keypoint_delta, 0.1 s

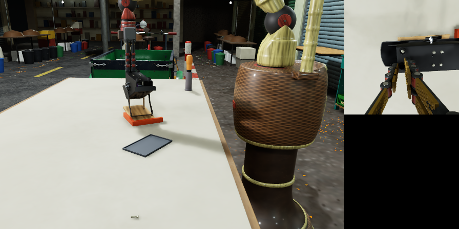R -192 205 1304, 0 100 0, 32 0 -95, 15. Base. Camera 400, 0 31 95, 100 -1 0

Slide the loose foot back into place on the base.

R500500500503500492498500508 B500500500
